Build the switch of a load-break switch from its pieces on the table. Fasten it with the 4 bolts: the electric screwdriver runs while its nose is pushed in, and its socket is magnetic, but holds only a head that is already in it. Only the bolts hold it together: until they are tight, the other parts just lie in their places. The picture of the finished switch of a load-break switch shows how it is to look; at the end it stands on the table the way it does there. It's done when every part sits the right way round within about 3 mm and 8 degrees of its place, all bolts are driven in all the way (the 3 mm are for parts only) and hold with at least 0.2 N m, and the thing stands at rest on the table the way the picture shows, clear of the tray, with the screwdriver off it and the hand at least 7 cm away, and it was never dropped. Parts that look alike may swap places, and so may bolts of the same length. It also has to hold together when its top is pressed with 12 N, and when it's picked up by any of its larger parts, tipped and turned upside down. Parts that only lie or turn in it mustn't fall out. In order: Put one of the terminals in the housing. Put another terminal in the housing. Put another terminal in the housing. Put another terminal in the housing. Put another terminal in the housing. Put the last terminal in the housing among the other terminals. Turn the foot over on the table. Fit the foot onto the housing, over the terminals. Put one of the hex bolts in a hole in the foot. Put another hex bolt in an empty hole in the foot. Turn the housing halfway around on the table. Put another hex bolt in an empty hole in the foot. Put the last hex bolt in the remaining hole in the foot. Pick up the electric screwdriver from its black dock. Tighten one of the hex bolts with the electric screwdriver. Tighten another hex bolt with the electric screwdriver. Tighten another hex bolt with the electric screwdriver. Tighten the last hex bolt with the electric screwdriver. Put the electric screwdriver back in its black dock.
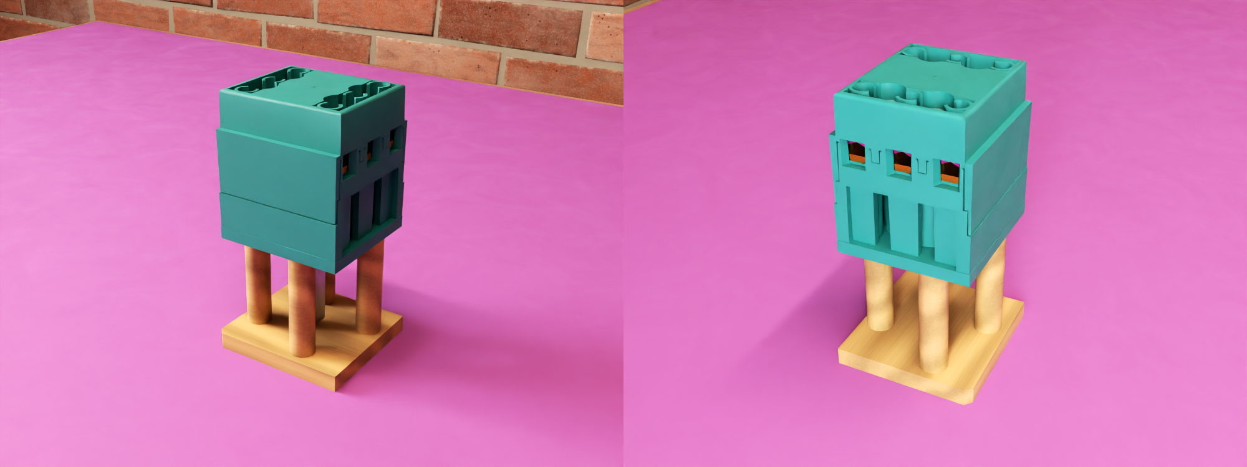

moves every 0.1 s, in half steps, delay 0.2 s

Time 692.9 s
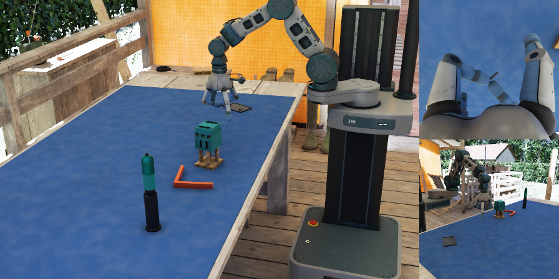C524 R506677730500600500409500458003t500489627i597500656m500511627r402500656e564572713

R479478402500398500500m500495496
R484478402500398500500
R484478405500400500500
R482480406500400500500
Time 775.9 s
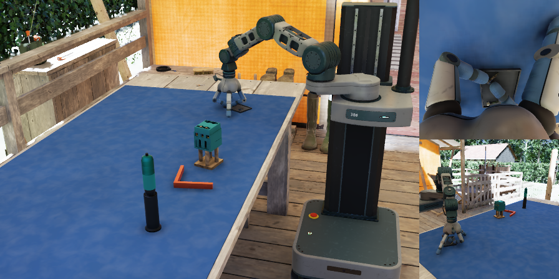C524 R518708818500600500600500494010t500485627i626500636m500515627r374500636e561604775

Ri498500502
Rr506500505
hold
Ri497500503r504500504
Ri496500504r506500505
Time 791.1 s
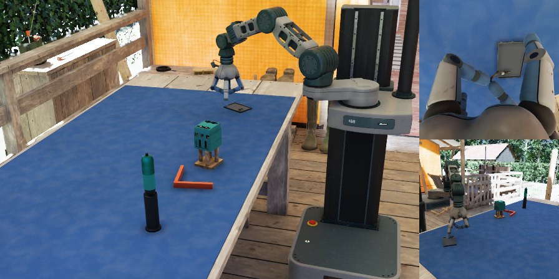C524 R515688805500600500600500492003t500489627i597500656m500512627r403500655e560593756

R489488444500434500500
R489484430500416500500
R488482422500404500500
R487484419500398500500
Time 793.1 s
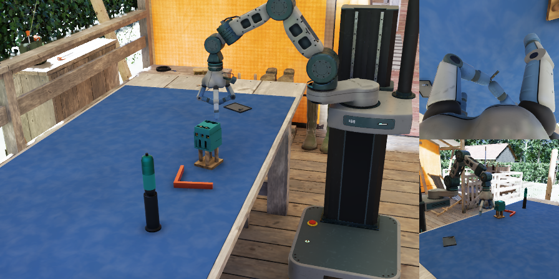C524 R502674728500600500400500491003t500489627i597500656m500512627r403500655e562573713

R485486418500398500500
R487486416500398500500
R487486416500400500500
R485486418498398499500
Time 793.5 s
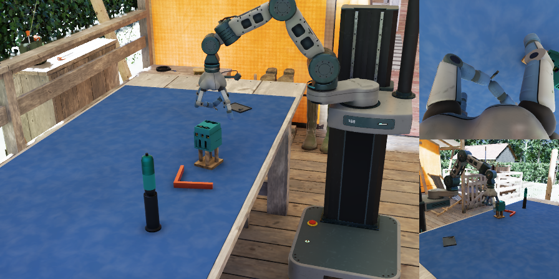C524 R499671712500600500432500426003t500489627i597500656m500512627r403500655e563572707

R485490418500398500500
R485490422500398500500
R484486419500398500500
R485484422500400500500
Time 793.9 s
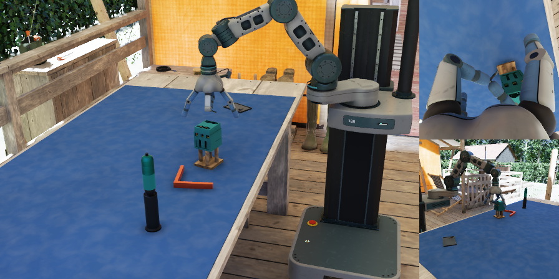C524 R496668695500600500499500400003t500489627i597500656m500512627r403500655e561573700

R487484423499402502500
R490488433499412502500
R492492444500428500500
R496508463500454500500
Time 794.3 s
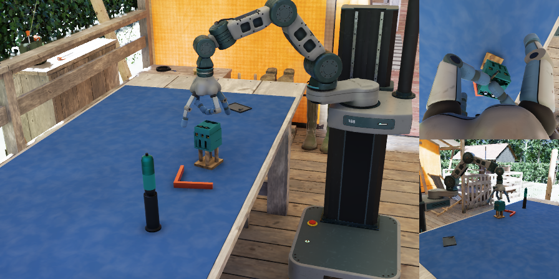C524 R493665678500600500565500424003t500489627i597500656m500512627r403500655e559575694

R499520480500478500500
R500518493
hold
hold
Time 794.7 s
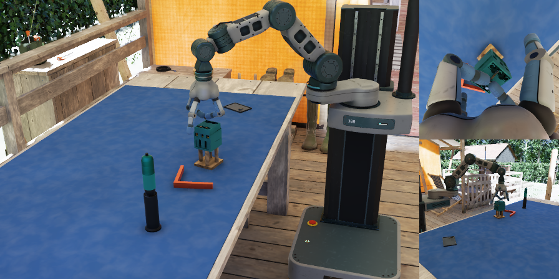C524 R492667672500600501584500446003t500489627i597500656m500512627r403500655e557577691

hold
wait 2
R500500500500498500500
hold
hold
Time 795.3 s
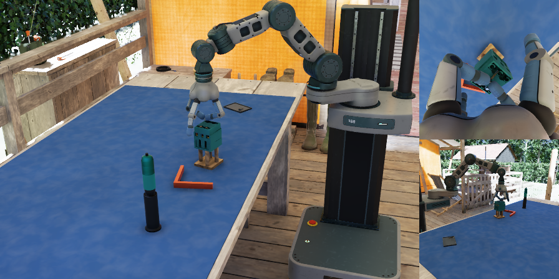C524 R492667672500600500584500446003t500489627i597500656m500512627r403500655e557577690

hold
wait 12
R500498500497500501500
R499498497493498503500
R499500494488498507500
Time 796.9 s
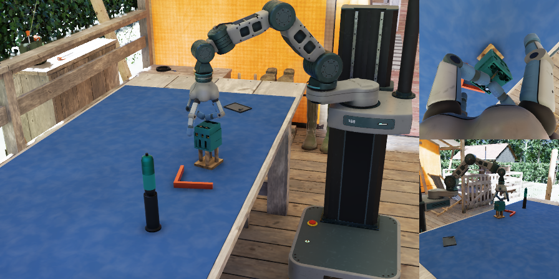C524 R492667671500600500584500447003t500489627i597500656m500512627r403500655e557577690

R499500494482498512500
R499498497474500517500
R502496501472500517500
R502494504469500518500
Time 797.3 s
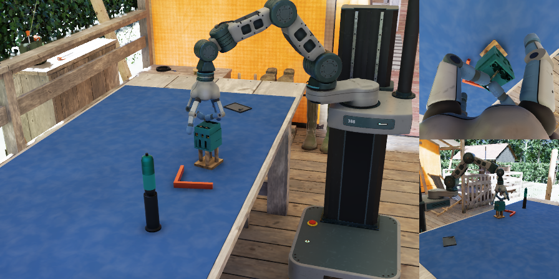C524 R492667670494599491585500448003t500489627i597500656m500511627r403500655e559575693

R502496501471500519500
R501496503472500517500
R502498501477500513500
R502498501482500509500
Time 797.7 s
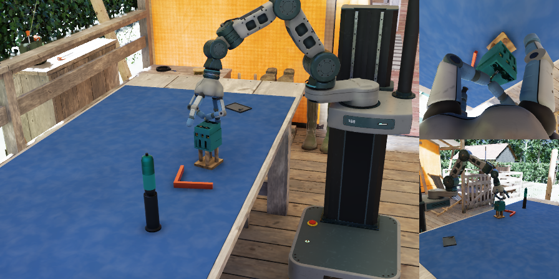C524 R492667670481594471585501447003t500489627i597500656m500511627r403500655e564570702

R503502499489500505500
R503504499
R501506498
R501506498
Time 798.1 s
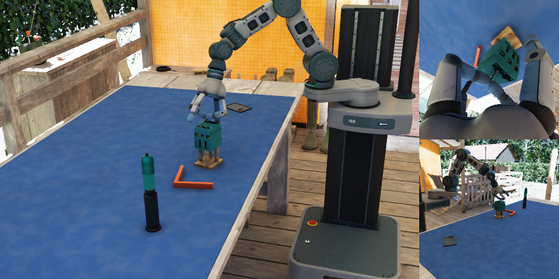C524 R492666670476589461585500447003t500489627i597500656m500511627r403500655e565569706

R501506498
R502506501
R502506501
R502506504
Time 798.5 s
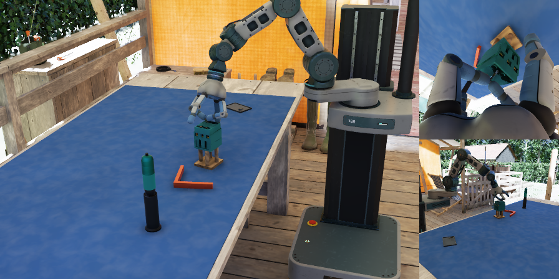C524 R492668669476589461585500447003t500489627i597500656m500511627r403500655e565569706

R502506504
R501506503
R499504502
hold
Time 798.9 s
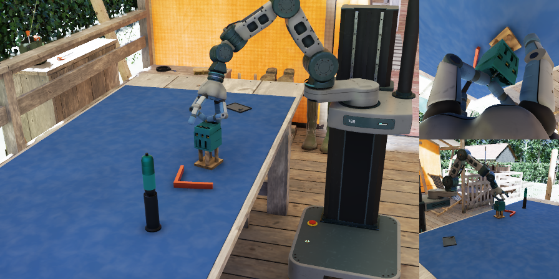C524 R492669670476589461585500448003t500489627i597500656m500511627r403500655e564570707

hold
hold
hold
Rt500501499m500498498
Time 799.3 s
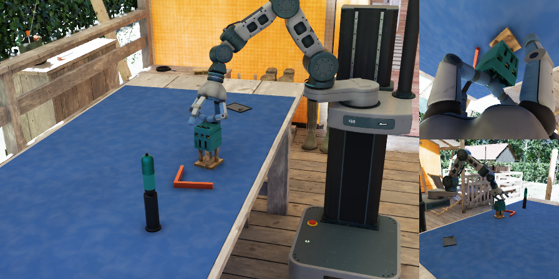C524 R492669670476589461585500447003t500489627i597500656m500511627r403500655e564570707

Rt500501500m500499500
Rt500498500m500502500
Rt500496500m500504500
Rt500493500i506500497m500506500r494500497
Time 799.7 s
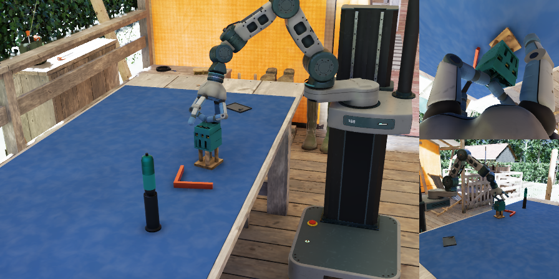C524 R492669670476589461585500447003t500489628i597500656m500511627r403500655e564570707

Rt500495500i515500491r487500493
Ri520500487r480500488
Ri517500489
Ri513500490r489500492
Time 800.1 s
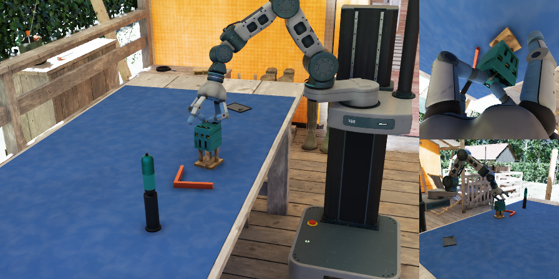C524 R492669670476589461585500448015t500483627i606500651m500517627r395500652e564570707

Ri508500493r492500494
Rr493500495
Rr495500496
hold
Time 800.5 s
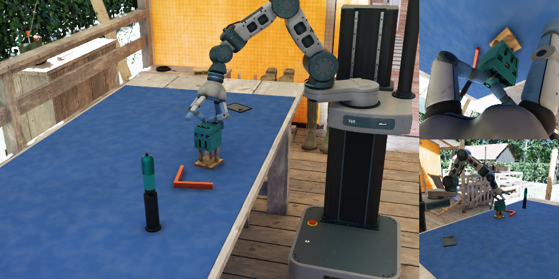C524 R492669670476589461585500448016t500483627i622500640m500517627r380500641e564570707

Ri501500499
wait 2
R502494501
R502486504503500499500
R502482504512500493500
R503486499526500483500
